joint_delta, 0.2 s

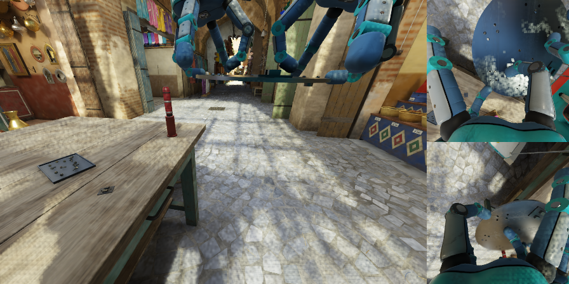R joints 99 54 -73 118 106 -74 6, 376 -81 257, 4 25 -97, 17 95 25, 33, tips 0 -24 111, 96 0 108, 0 23 111, -90 0 114. L joints 93 41 -63 101 -76 86 -19, 412 37 262, -5 -25 -97, -17 -95 25, 34, tips 0 24 111, 96 0 108, 0 -24 111, -96 0 108. Torso joints 395. Base. Head 7 25. Camera 169 11 259, 90 11 -42, 13 -99 0

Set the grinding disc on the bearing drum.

R505490501494498501502486t500509495i500500500m500500500r496500496 L499505502509501495509485t500500500i500500500m500514491r500500500 B499498516
